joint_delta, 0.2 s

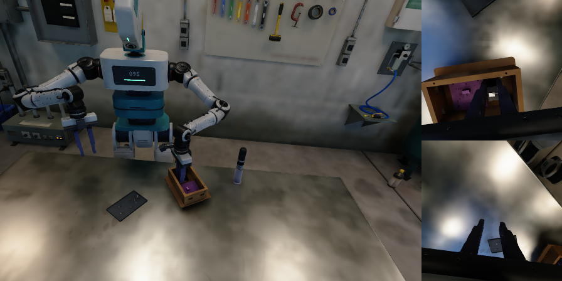R joints 63 48 -57 120 72 -100 39, 434 -186 178, 19 9 -98, -42 91 0, 37. L joints 62 41 -70 91 69 -91 -23, 494 223 56, 1 -1 -100, -93 -35 -1, 23. Torso joints 363. Base. Camera 1337 179 855, -81 17 -56, 14 99 9

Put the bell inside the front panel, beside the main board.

R499500499499499501500500 L506503486499506510502477 B500500500
